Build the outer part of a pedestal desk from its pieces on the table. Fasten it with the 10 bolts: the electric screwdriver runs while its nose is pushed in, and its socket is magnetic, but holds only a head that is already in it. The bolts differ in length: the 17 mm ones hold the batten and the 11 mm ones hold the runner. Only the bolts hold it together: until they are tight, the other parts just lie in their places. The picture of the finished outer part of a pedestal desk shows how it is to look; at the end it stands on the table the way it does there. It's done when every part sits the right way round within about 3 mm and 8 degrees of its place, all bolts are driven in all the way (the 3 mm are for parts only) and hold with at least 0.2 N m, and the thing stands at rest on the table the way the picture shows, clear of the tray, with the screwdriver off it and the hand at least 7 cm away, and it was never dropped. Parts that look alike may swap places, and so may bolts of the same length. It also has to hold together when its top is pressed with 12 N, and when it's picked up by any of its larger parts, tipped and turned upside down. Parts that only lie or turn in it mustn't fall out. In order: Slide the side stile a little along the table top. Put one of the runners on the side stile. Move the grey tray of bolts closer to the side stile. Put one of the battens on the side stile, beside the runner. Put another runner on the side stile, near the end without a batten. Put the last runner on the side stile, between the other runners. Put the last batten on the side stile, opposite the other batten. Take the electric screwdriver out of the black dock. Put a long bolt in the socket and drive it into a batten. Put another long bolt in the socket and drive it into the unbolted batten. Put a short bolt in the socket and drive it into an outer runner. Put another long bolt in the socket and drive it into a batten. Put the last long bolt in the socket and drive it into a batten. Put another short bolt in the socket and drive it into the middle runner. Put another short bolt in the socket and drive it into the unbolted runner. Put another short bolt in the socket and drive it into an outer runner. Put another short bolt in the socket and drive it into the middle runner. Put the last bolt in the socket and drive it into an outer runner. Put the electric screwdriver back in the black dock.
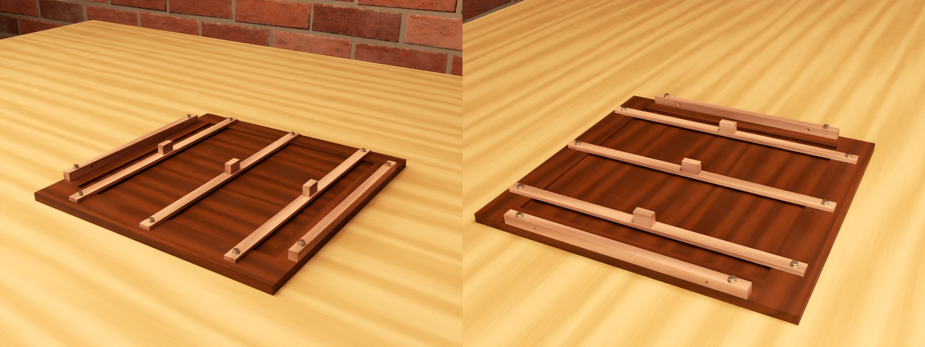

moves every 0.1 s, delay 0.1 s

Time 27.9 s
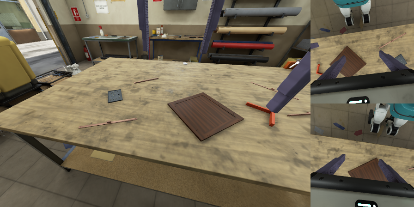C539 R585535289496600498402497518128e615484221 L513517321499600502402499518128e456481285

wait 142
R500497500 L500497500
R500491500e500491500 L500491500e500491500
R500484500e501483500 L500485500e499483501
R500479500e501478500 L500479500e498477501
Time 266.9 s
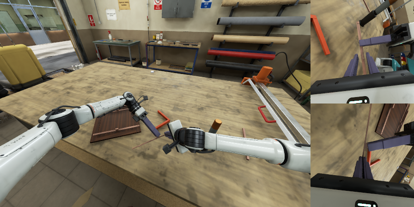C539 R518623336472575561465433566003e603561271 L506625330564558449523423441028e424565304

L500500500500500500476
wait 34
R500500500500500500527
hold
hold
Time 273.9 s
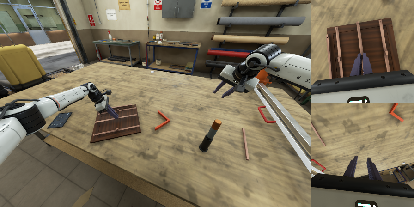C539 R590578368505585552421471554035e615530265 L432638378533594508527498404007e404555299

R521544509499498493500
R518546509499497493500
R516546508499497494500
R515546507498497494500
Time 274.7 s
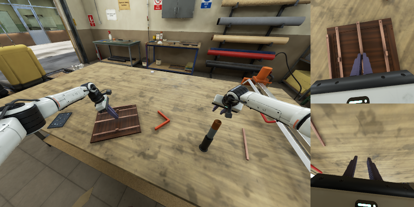C539 R606619376517586548413491548037e607547272 L432638378533594508527498404007e404555299

R512537506499498495500
R508528505500499496500
R504514503500499498500
R501504501
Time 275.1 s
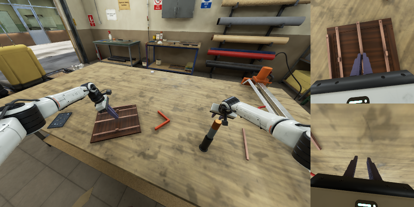C539 R611634378522586547411498546034e598556276 L432638378533594508527498404007e404555299

R500500500
hold
hold
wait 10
L500502500
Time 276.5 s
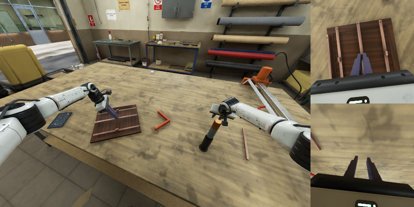C539 R611634379522585547411497546034e597557276 L432638378534594508527498404007e404555299

L501504501
L501506501
L501508501
L500507500
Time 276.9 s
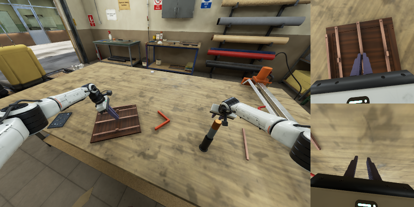C539 R611634379522585547411497546034e597557276 L432640378534594507527498404007e405556300

L500504500
L499503500
hold
L500503500
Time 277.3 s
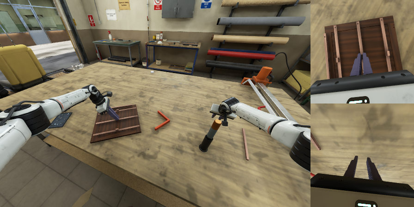C539 R611634379522585547411497546034e597557276 L432642378534594508527498404007e406557300

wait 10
L500501501
L500500501
L501500500
L501501500
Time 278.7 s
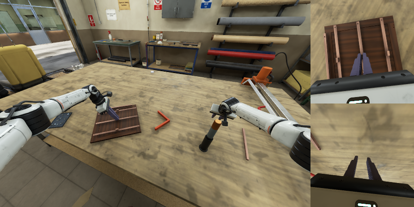C539 R611634379522585547411497546034e597557276 L432642378534594507527498404007e407557300

L501502500
L501503501
L501504501
hold
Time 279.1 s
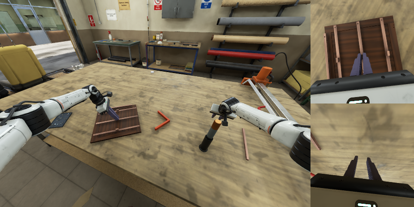C539 R611634379522585547411497546034e597557276 L432642378534594507527498404007e407557300

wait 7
L501502501
L501500501500501500500
hold
L501501501
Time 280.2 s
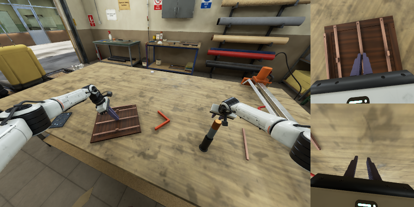C539 R611634379522585547411497546034e597557276 L432642378534594507526498404007e407557300

L501502501
L501503501
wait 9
L501501501
L501499501
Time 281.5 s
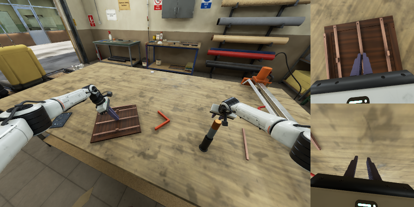C539 R611634379522585547411497546034e597557276 L432642378534594507526498403007e407557301

L502500501
L502501501
L502502501
L501504501
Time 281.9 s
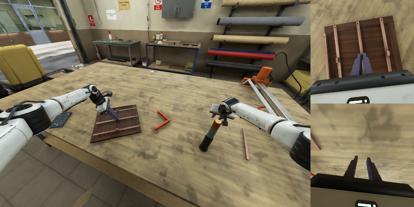C539 R611634379522585547411497546034e597557276 L432642378534594507526498403007e407557300

hold
hold
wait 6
L501503501
L502501501
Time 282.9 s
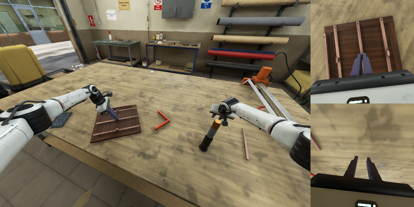C539 R611634379522585547411497546034e597557276 L432642378534594507526498403007e408557301

L502499501
L502500501
L502501501
L502503501
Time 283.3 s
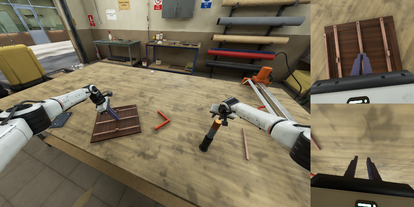C539 R611634379522585547411497546034e597557276 L433642378534594507526498403007e407557300

hold
L501504501
hold
hold
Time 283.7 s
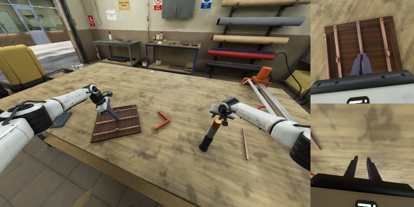C539 R611634379522585547411497546034e597557276 L433642378534594507526498403007e408557301

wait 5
L502503501
L502501501
L502499501
L502500501
